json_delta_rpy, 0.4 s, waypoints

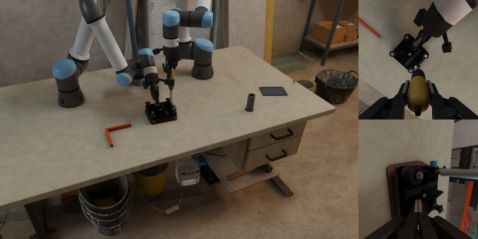R 343 -3 820, 72 -6 -69, 69 -5 73, 0. L 396 57 1004, 0 0 -100, -64 77 0, 34. Camera 1672 -469 1715, -74 33 -59, 40 91 1

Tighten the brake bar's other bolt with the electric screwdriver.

{"right": {"position": {"x": -1.1, "y": -0.4, "z": -3.9}, "rotation": {"roll": -0.2, "pitch": 0.6, "yaw": 0.1}}, "left": {"position": {"x": 0.3, "y": 0.6, "z": -4.8}, "rotation": {"roll": 0.5, "pitch": 0.1, "yaw": 0.0}, "grip": 0.29}}
